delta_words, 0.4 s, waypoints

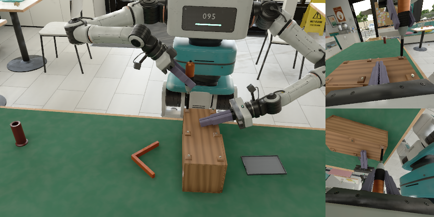R 111 541 955, 71 70 6, -7 0 100, 33. L 158 661 863, -96 29 -7, -7 1 100, 2. Base. Camera 813, 1 57 82, 100 -1 0

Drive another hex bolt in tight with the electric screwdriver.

R left 2 down 6 near 2 tipaway 0 close 10 L right 2 down 11 tipright 1 open 4 B500500500
